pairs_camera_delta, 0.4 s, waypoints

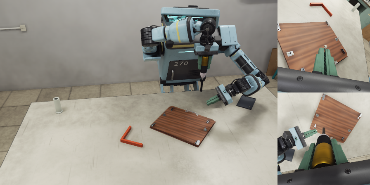R 336 -134 1333, 3 86 51, -100 5 -4, 35. L 402 59 1493, -85 48 22, -25 -74 63, 2. Base. Camera 995, -3 -85 -52

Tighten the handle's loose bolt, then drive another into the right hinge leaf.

R: position x=+0 y=-1 z=+0 rotation rx=+0.0 ry=-0.1 rz=-0.1 grip=-10 | L: position x=-42 y=-1 z=-31 rotation rx=-17.7 ry=-0.4 rz=+14.8 grip=-2 | base forward=+0 left=+0 turn_left=+0.0
